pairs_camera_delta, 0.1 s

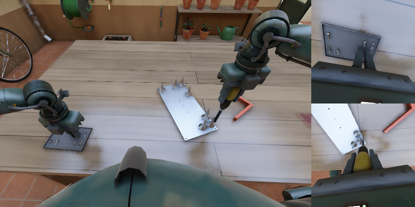R 236 -17 442, 0 66 75, 99 -9 8, 35. L -300 115 509, -1 66 75, 100 7 -5, 7. Base. Camera 485, 0 -66 -75

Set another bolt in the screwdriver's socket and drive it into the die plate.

R: position x=+0 y=+2 z=+2 rotation rx=+0.2 ry=+0.0 rz=+0.0 grip=-34 | L: position x=+0 y=+0 z=+0 grip=+1 | base forward=+0 left=+0 turn_left=+0.0
